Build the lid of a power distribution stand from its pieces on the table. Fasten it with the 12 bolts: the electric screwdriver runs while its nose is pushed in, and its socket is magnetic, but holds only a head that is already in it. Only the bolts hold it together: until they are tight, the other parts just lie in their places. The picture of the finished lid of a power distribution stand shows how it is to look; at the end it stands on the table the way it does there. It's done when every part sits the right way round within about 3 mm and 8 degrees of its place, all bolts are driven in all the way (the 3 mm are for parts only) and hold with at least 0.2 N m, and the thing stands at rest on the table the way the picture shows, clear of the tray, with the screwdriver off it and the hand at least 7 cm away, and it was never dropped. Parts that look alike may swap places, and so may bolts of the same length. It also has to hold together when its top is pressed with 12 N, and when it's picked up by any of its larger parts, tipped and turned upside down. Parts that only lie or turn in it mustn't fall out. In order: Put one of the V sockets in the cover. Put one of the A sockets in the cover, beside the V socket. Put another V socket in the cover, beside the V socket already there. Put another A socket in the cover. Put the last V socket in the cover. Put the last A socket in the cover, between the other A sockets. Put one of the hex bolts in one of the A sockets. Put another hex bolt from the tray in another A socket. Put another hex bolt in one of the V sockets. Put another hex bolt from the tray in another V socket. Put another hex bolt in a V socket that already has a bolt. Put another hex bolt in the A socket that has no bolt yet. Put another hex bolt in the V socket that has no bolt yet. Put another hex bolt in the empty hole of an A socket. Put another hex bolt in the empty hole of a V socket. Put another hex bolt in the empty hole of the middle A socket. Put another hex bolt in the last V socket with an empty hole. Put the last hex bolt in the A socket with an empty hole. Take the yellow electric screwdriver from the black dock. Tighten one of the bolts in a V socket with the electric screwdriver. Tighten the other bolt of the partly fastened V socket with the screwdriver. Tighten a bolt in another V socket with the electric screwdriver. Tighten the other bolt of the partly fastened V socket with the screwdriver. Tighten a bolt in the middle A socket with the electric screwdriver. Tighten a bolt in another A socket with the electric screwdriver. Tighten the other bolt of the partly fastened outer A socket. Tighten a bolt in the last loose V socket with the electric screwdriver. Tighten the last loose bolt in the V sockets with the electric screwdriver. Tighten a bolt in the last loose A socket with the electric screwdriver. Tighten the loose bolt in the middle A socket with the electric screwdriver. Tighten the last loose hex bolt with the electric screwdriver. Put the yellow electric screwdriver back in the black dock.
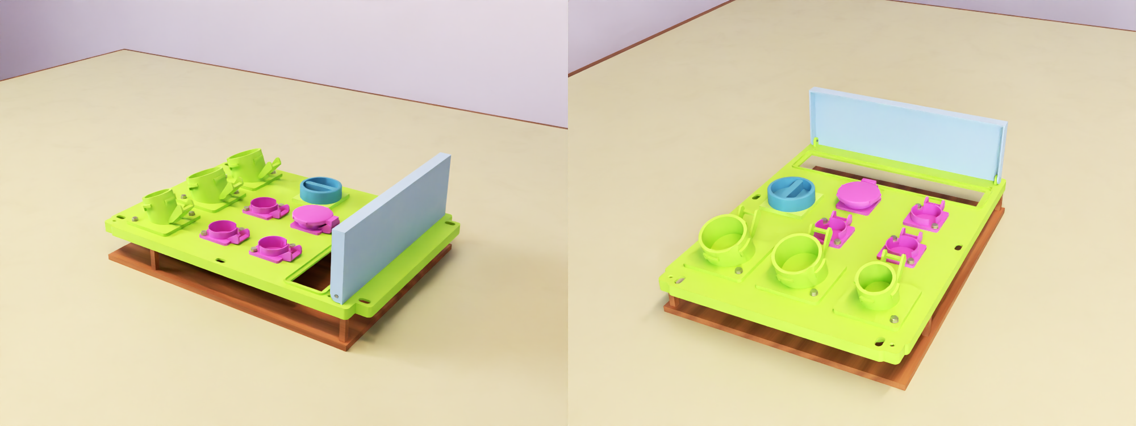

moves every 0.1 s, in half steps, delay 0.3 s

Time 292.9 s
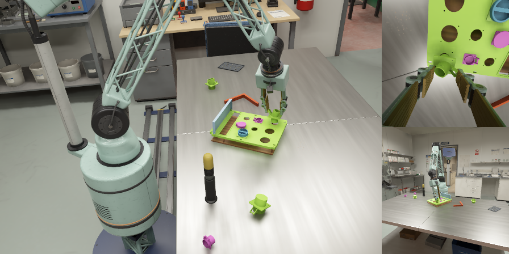C535 R579710571516594532412499547056e497535535

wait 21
R500502500
R500506500499500498500
R500508500
R500506500
R501504502
R502502504
hold
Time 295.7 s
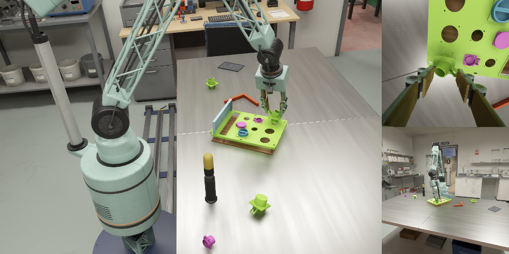C535 R579712571516594531412500547056e497535535

R504500503
hold
R501502502
R498500501504500498500
